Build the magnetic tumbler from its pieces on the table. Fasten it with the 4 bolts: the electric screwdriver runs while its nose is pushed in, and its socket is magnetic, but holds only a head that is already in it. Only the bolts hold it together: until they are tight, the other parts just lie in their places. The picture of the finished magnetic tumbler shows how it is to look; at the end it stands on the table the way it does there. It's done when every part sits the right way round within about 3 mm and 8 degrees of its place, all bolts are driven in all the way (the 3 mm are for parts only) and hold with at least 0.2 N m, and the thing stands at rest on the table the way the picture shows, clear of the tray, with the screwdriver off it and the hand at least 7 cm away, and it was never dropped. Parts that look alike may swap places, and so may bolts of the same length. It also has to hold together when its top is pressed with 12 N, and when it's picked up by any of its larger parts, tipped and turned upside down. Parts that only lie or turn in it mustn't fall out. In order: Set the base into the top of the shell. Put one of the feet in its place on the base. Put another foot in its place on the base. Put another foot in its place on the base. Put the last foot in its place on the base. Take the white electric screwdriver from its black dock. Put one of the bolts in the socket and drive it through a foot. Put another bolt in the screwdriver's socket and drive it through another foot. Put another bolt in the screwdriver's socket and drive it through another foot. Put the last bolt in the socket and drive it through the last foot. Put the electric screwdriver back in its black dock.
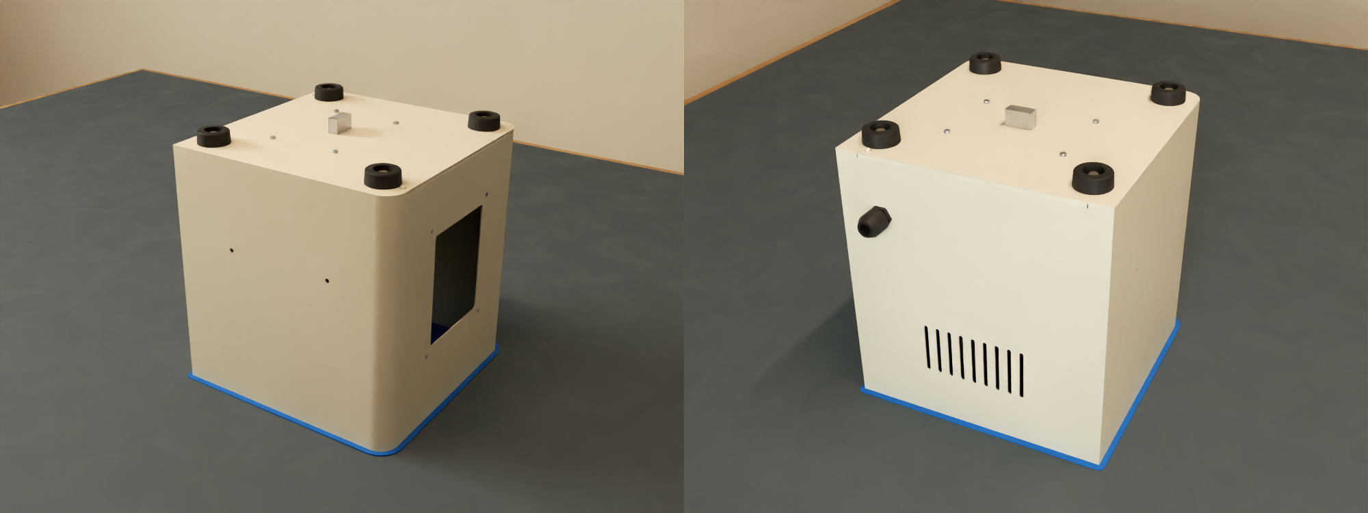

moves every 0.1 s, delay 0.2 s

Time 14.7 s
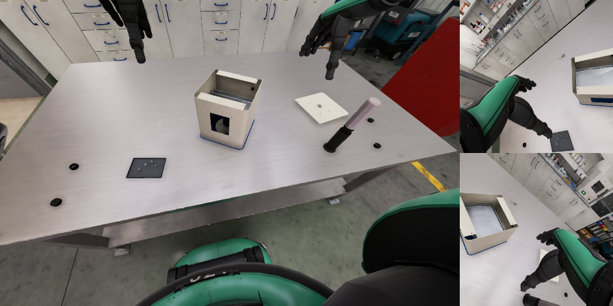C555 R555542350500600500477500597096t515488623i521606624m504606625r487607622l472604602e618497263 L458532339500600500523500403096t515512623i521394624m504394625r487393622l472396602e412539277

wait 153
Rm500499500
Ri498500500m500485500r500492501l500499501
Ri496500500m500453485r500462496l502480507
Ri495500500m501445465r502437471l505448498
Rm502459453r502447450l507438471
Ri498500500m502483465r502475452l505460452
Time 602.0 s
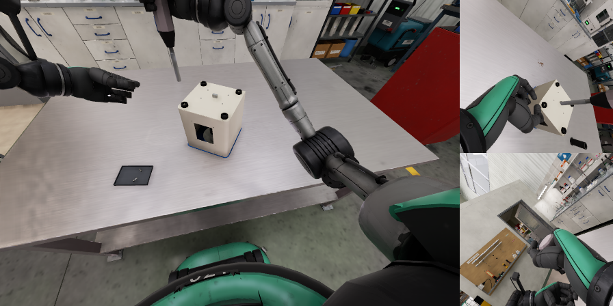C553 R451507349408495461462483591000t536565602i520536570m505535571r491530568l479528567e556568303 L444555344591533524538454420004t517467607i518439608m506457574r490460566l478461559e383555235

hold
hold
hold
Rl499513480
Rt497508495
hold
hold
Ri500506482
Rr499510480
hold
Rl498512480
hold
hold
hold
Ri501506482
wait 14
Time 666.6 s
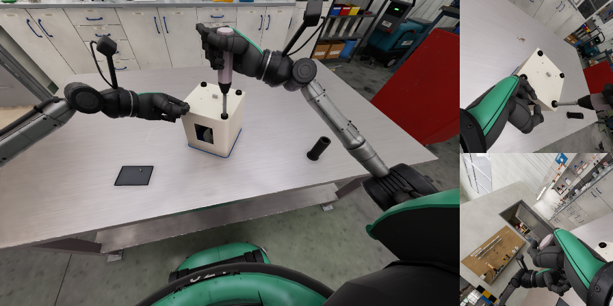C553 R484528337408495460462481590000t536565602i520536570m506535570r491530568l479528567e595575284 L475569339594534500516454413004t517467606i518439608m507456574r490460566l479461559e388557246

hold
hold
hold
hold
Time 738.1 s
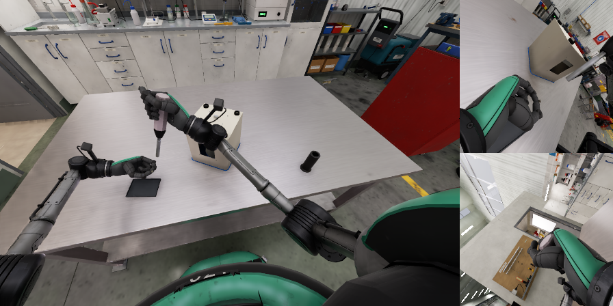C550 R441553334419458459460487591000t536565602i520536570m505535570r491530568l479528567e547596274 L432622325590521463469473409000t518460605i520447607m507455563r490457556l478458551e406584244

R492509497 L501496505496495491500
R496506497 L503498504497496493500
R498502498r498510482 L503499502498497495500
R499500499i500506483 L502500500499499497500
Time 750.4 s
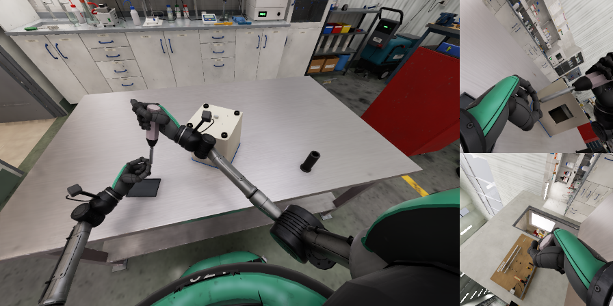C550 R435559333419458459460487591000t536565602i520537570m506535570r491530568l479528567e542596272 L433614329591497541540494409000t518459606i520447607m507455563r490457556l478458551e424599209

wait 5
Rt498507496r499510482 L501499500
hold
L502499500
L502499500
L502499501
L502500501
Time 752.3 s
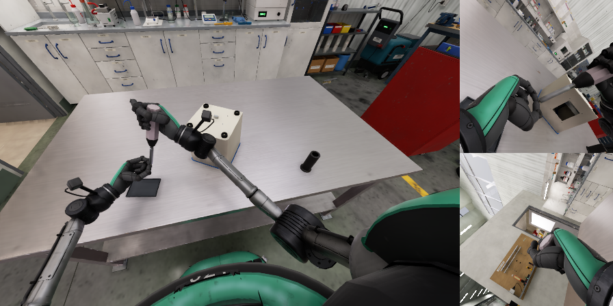C550 R435559332419458459460487591000t536565602i520536570m506535570r491530568l479528567e543596272 L433614329589515542543495410000t518459606i520447607m507455563r490457556l478458551e417596205

L501498499505486503500
L501499498505486503500
L501499499505486503500
L501499499505485503500
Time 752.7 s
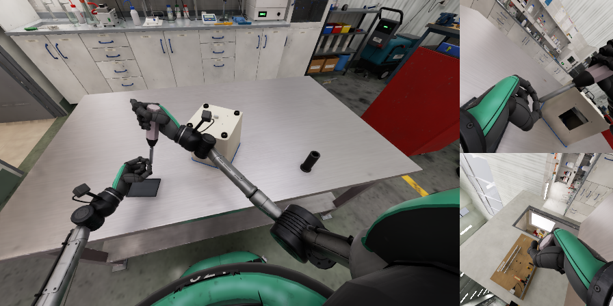C550 R435559333419458459460487591000t536565602i520536570m506535570r491530568l479528567e542596272 L433614330580515558559502419000t518459606i520447607m507455563r490457556l478458551e426599199

L501499499505485503500e534506494
Rm499508485 L501499499505486503500
L502499499505487503500t502494497
L501499499503491501500
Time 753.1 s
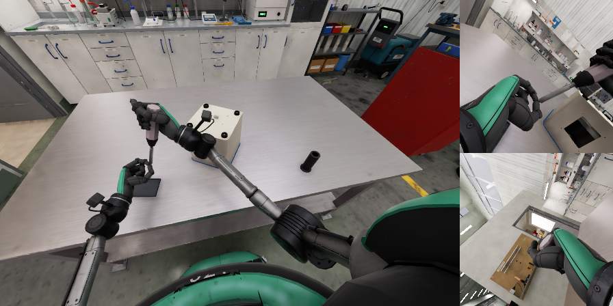C550 R435559332419458459460487591000t536565602i520536570m505535570r491530568l479528567e542596272 L433613330562514577576512436000t518459606i520447607m507455563r490457556l478458551e441601197

L501500500501497500500
Rl498512479 L500499500499505499500
L499499500496511498500
L499499501495514497500e446493498
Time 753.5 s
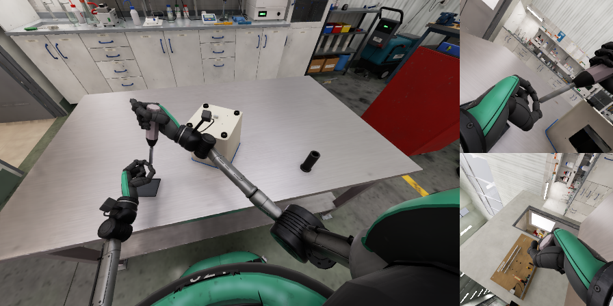C550 R435559332419458459460487591000t536565602i520536570m505535570r491530568l479528567e542596272 L432613330557512581580514442000t518459606i520447607m507455563r490457556l478458551e448602197

L499499501495514497500
L500499500495514497500
L500499500495515497500
Rm500508486 L500499501495515497500
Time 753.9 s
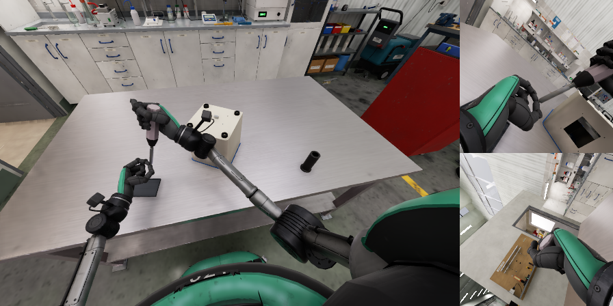C550 R435559333419458459460487591000t536565602i520536570m505535570r491530568l479528567e543596272 L433614330572514568567507426000t518459606i520447607m507455563r490457556l478458551e428599198

L500499501495514497500
L499499500495514498500
L499499500495515498500
Ri501506483 L499499501495515497500
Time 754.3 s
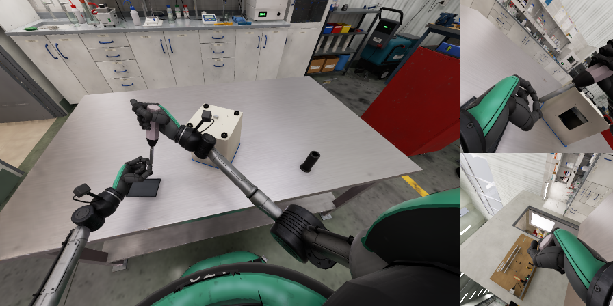C550 R435559333419458459460488591000t536565602i520536570m505535570r491529568l479528567e543596272 L433614329587515547548497412000t518459606i520447607m507455563r490457556l478458551e418596203

Rl499513480 L500499501495514497500
L500499500495514498500
L500499500495514498500i501506497
L500499501495514497500
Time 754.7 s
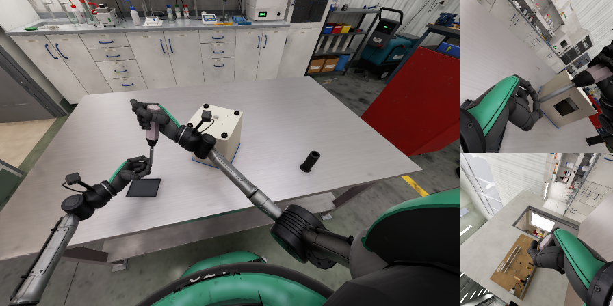C550 R435559333419458459460488591000t536565602i520537570m505535570r491530568l480528567e543596272 L434614329596513526527488405000t518459606i520447607m507455563r490457556l478458551e411593211

L501499501495514497500i500506497
L501499501495514498500
Rl498512480 L500500501495514498500
L500500501495515497500t502493496
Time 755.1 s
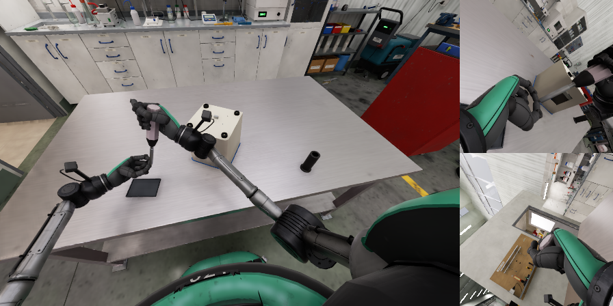C550 R435559333419458459460488591000t536565602i520537570m505535570r491530568l480528567e543596272 L434614328599511507509481402000t518459606i519447607m507455563r490457556l478458551e407591222

L500499501496514497500
Rr499511483 L500499500497509499500
L501499500499503500500
hold
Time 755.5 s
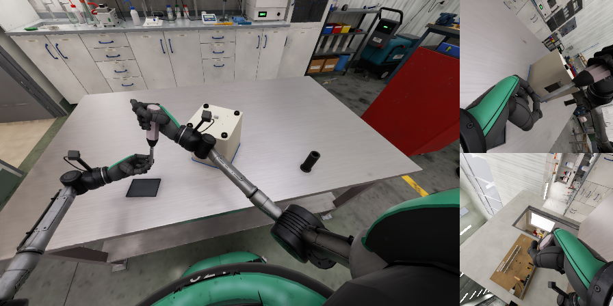C550 R435559333419458459460488591000t536565602i520537570m505535570r491530568l479528567e543596272 L433614328599506486488475404000t518459606i519447607m507455563r490457556l478458551e406588233

hold
hold
hold
hold
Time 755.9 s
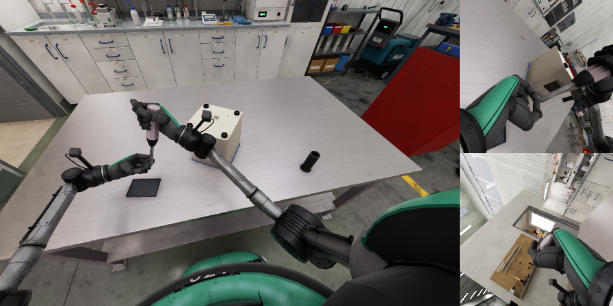C550 R435559333419458459460488591000t536565602i520537570m505535570r491530568l479528567e543596272 L434614328599506485487475404000t518459606i519447607m507455563r490457556l478458551e406588233

Rr498510483
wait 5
L500500500
L500501500
Rt498508495 L500502499
hold
hold
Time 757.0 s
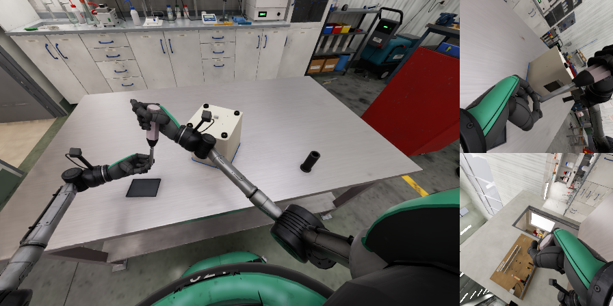C550 R435559333419458459460487591000t536565602i520537570m505535570r491530568l479528567e542596272 L434614328599506485487475404000t518459606i519447607m507455563r490457556l478458551e406588233

hold
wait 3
Lt500493496
hold
hold
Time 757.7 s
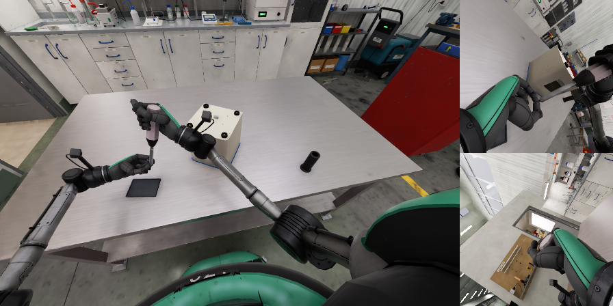C550 R435559333419458459460487591000t536565602i520537570m505535570r491530568l479528567e542596272 L434614328599506485487475404000t519459606i519447607m507455563r490457556l478458551e406588233

Rl498513481
hold
Rr499511483
L499500499
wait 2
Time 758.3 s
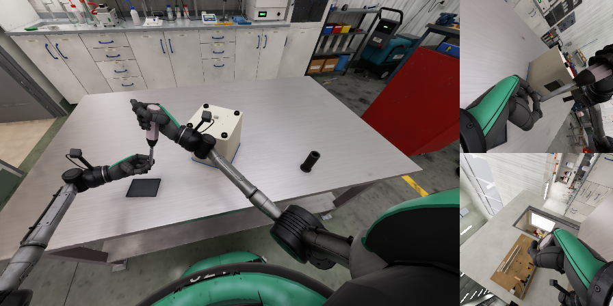C550 R435559333419458459460487591000t536565602i520537570m505535570r491530568l479528567e542596272 L433614328599506485487475404000t519459606i519447607m507455563r490457556l478458551e406588233

L500501499
Ri501506482 L499502499
L499503499
L499503499
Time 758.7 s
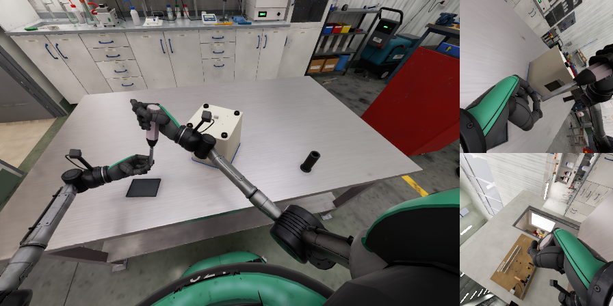C550 R435559333419458459460487591000t536565602i520537570m505535570r491530568l479528567e542596272 L433615328599506485487475404000t519459606i519447607m507455563r490457556l478458551e406588233

L499503499
L499503499
Rt498507496 L499502499
L500501500
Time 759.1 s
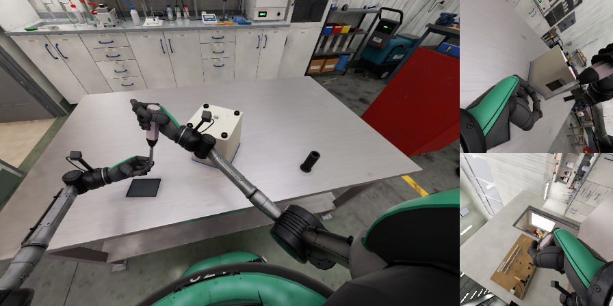C550 R435559333419458459460487591000t536565602i520537570m505535570r491530568l479528567e542596272 L432617327599506485487475404000t519459606i519447607m507455563r490457556l478458551e406588233

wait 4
Rl498512480
Rr499510482
hold
Lt500493495
hold
hold
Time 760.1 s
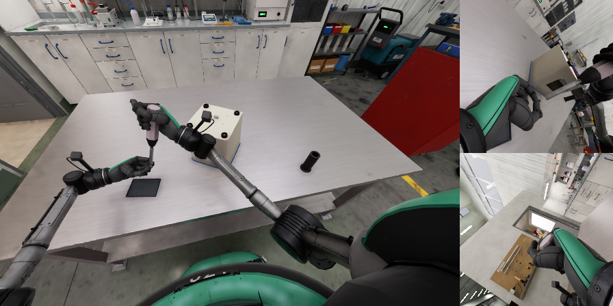C550 R435559333419458459460487591000t536565602i520536570m505535570r491530568l479528567e542596272 L432617327599506485487475404000t518459606i519447607m507455563r490457556l478458551e406588234

hold
hold
Rt497508495
hold
hold
Rr498510482
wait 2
Lt500494496i501505498
hold
Lt500495496i501504498
Rl499513480
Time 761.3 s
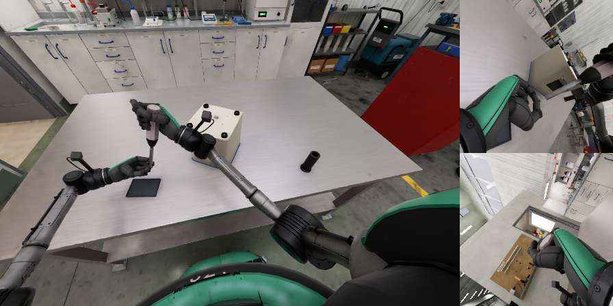C550 R435559333419458459460487591000t536565602i520536570m505535570r491529568l479528567e542596272 L432617327599506485487475404000t518459606i519447608m507455563r490457556l478458551e406588234

hold
Lt500495497
hold
Li500503498
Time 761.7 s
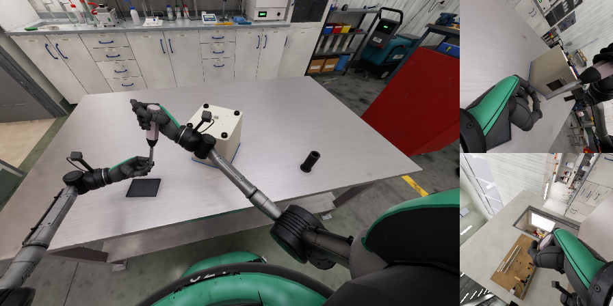C550 R435559333419458459460487591000t536565602i520537570m505535570r491529568l479528567e542596272 L432617327599506485487475404000t518459606i519447608m507455563r490457556l478458551e406588234

Rl498512480
L500499499501497500500
L500499499502494501500e497502487
L500499499503492502500
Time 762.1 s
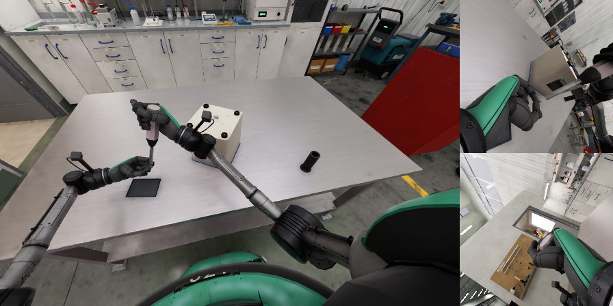C550 R435559333419458459460487591000t536565602i520536570m505535570r491529568l479528567e542596272 L432617327599506487489475404000t517459605i519447607m507455563r490457556l478458551e406589232

Rt498507495 L501498499504490502500
Rr499511483 L501499499504488502500
L501499499504488502500t501496497
L500498499504488502500
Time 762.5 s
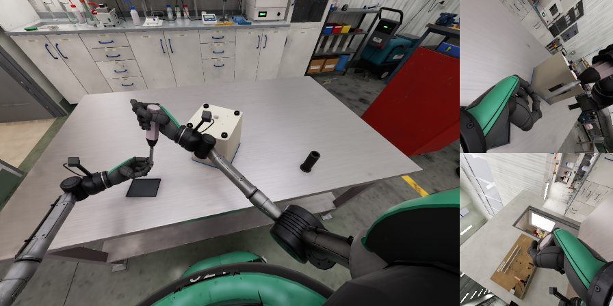C550 R435559333419458459460487591000t536566601i520536570m505535570r491530568l479528567e542596272 L432617328599510504506481402000t517459605i519447607m507455563r490457556l478458551e406591224

L501498499504488502500
L501498499504488503500
L501498499504488503500
L501498499504488502500
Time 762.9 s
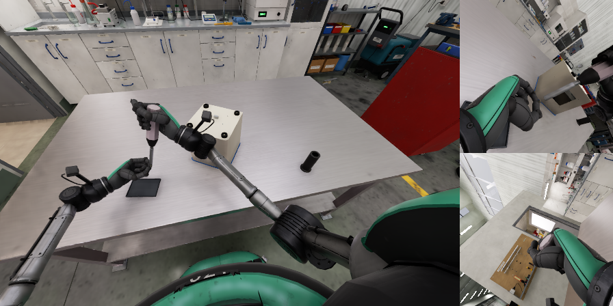C550 R435559333419458459460487591000t536566601i520536570m505535570r491530568l479528567e542596272 L433616328597513520522486403000t518459605i519447607m507455563r490457556l478458551e409593214

Rt498507496 L501499499504489502500
L501499499504491501500
Rm500508486 L501499499503494501500
L501499500501497501500
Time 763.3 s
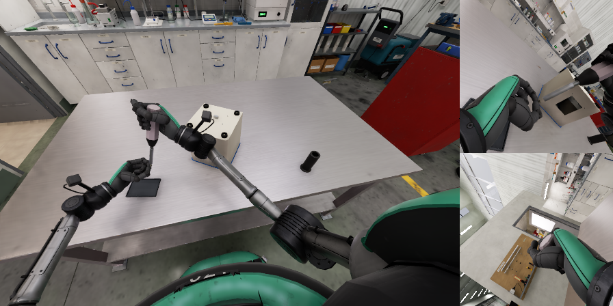C550 R435559333419458459460487591000t536565602i520536570m505535570r491530568l479528567e542596272 L433616329592514536537493408000t518459605i519447607m507455563r490457556l478458551e414595208

Rt498507496
hold
Ri500506483
hold
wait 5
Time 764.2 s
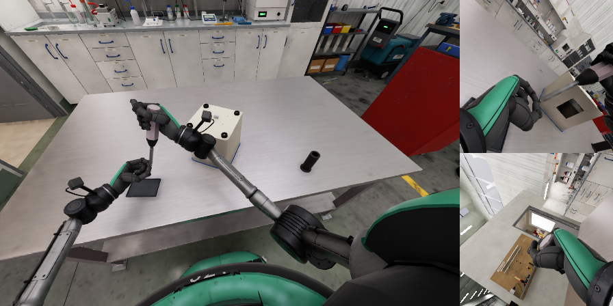C550 R435559333419458459460487591000t536565602i520537570m506535570r491530568l479528567e542596272 L433616329591515539540494408000t518459605i519447607m507455563r490457556l478458551e414595207

Ri501506483
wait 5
Lt501496498
hold
hold
hold
Rr498510482 Li501504498
Rt497507496 L500499499501499497500t501494497i501505497
L500497498503499494500i501506497
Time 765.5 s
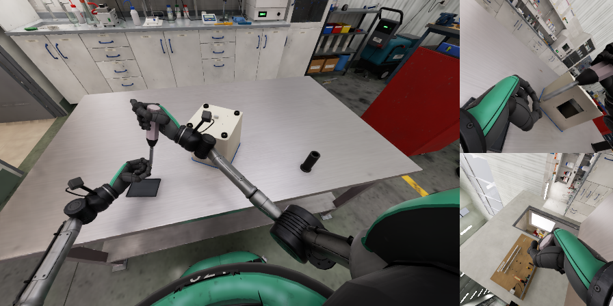C550 R435559333419458459460487591000t536565602i520537570m506535570r491530568l479528567e542596272 L433616329591514539540494409000t518459605i519447607m507455563r490457556l478458551e415595207

L500497498504499492500
L501497499504500492500
L501498500503500493500t501493496
L501499501502500494500
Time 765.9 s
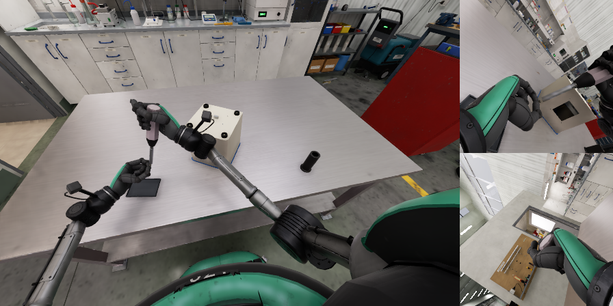C550 R435559333419458459460487591000t536565602i520537570m506535570r491529568l479528567e542596272 L433614329592502540540494409000t518459606i519447607m507455563r490457556l478458551e420598207

L501498501
Rr499510482 L501497500
hold
L501499500
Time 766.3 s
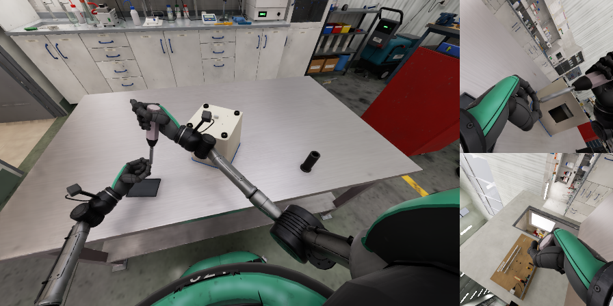C550 R435559333419458459460487591000t536565602i520537570m506535570r491529568l479528567e542596272 L433614329592498540540494409000t518459606i519447607m507455563r490457556l478458551e421599208

hold
Ri501506482
hold
Rm499508486
Rt498507495
hold
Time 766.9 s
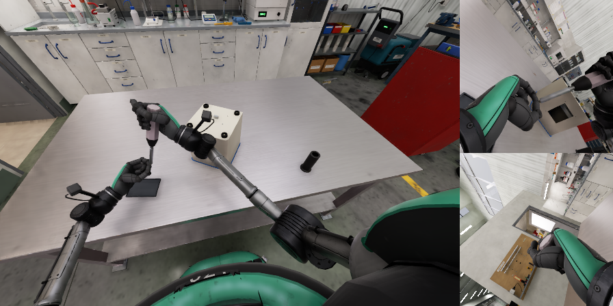C550 R435559333419458459460487591000t536566601i520536570m505535570r491530568l479528567e542596272 L433614329592498540540494409000t517459606i519447608m507455563r490457556l478458551e421599208

hold
L501499500
Rm500508486 L502499500
L502499500
L502499501t501494496
L502500501
Rt498506497 L502500500500500501500
L501499499498500505500e490495496
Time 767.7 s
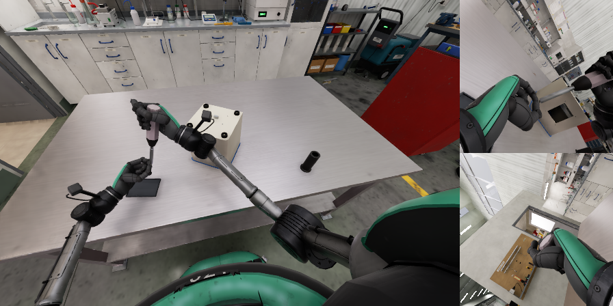C550 R435559333419458459460488591000t536566601i520536570m505535570r491530568l479528567e543596272 L434614329592498540540494409000t517459605i519447608m507455563r490457556l478458551e422599208

L499498499496500509500
L498498499496501510500
L499499499497499509500
Rt498507496 L500499499500493507500
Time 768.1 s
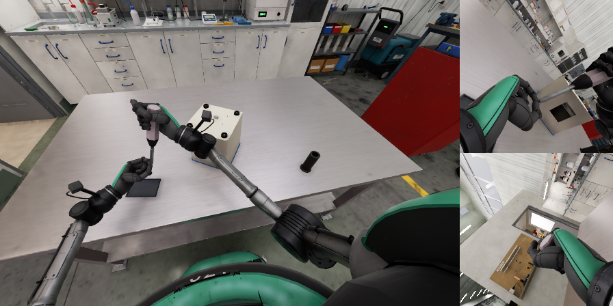C550 R435559333419458459460488591000t536565602i520536570m505535570r491530568l479528567e543596272 L434614329591507540540494409000t517459605i519447608m507455563r490457556l478458551e416596207

L501499499503488505500
L501499498505486503500
L501499498505486503500
L502499499505486503500
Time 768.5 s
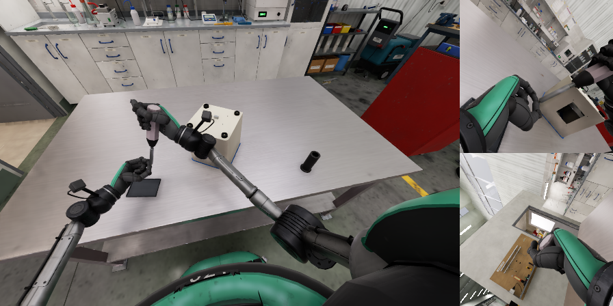C550 R435559333419458459460488591000t536565602i520536570m505535570r491530568l479528567e543596272 L433614329585515550551499414000t517459605i519447608m507455563r490457556l478458551e419596201

L501499499505485503500
L501499499505485503500
Rt498507495 L502499499505486503500
L502499499505486503500t502494497i501506496
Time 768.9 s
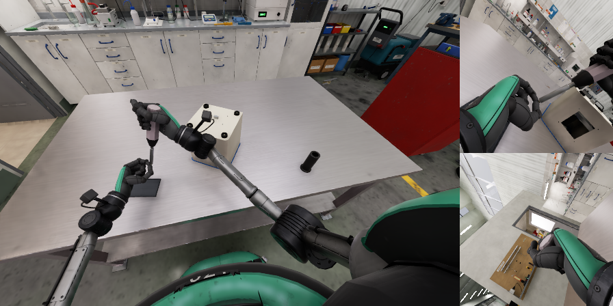C550 R435559333419458459460487591000t536565602i520536570m505535570r491530568l479528567e543596272 L433614330569515570570508429000t517459605i519447608m507455563r490457556l478458551e432600197

L502499500505487502500
hold
L501499500500500500500e497500499
Rr499511483 L499499500498507499500e463498496
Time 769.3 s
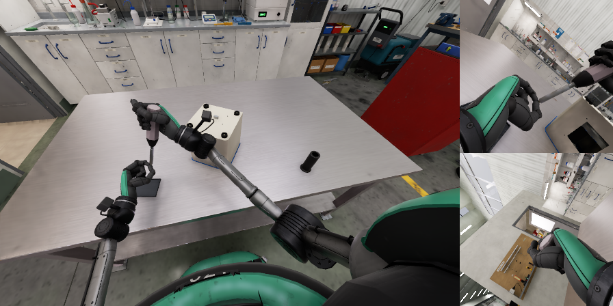C550 R435559333419458459460487591000t536565601i520536570m505535570r491529568l479528567e542596272 L433614330556512582580515442000t517459605i519447608m507455563r490457556l478458551e450602198

L499499500496512497500
L499499500495514496500
L500499501495515497500
L500499501495515498500
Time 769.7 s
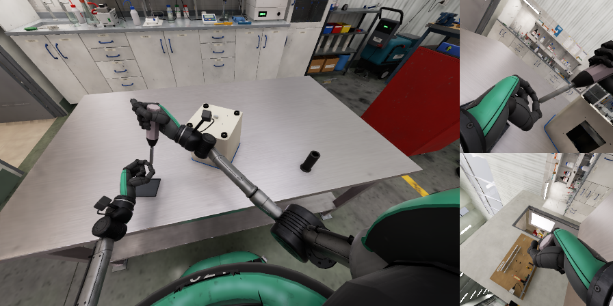C550 R435559333419458459460488591000t536565601i520536570m505535570r491530568l479528567e543596272 L433613330566514574573510433000t517459606i519447607m507455563r490457556l478458551e432599196

L500499501495514498500
Rt498506497 L500500500495514497500
L499499500495514497500
L499499500495514497500
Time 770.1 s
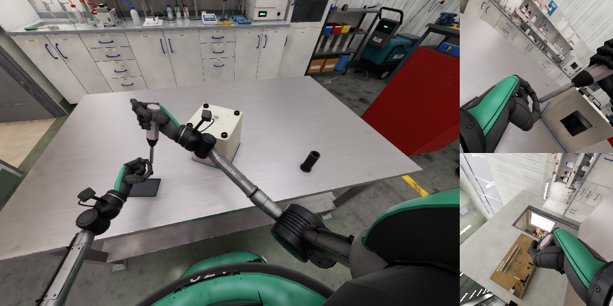C550 R435559333419459459460488591000t536565602i520536570m505535570r491530568l479528567e543596272 L433614329582515555555501417000t518459606i519447607m507455563r490457556l478458551e418596200

L500500501495515498500
L500500501495515498500e481492519
Rt497507496r498510483 L500499501495514497500
L500499500495514497500
